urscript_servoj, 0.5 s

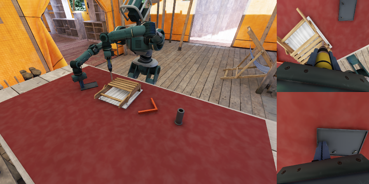R joints 70 23 -72 50 -110 85 129, 607 -222 15, 0 0 -100, -97 24 0, 2. L joints 114 15 -108 87 -66 81 21, 470 26 218, 1 0 -100, -71 -71 0, 34. Torso joints 331. Base. Camera 1087 734 598, -67 -48 -57, -57 82 -2
servoj([1.2273, 0.3942, -1.2602, 0.8653, -1.9238, 1.4902, 2.2502]) # right
rq_move(251) # right
servoj([1.9973, 0.2609, -1.8917, 1.5107, -1.1451, 1.4104, 0.3593]) # left
rq_move(176) # left
set_torso([0.331])
set_base([0.000, 0.000, 0.0000])

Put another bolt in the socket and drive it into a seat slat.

servoj([1.2263, 0.3928, -1.2607, 0.8625, -1.9241, 1.4882, 2.2490]) # right
rq_move(247) # right
servoj([1.9864, 0.2636, -1.8964, 1.5148, -1.1521, 1.3979, 0.3595]) # left
rq_move(255) # left
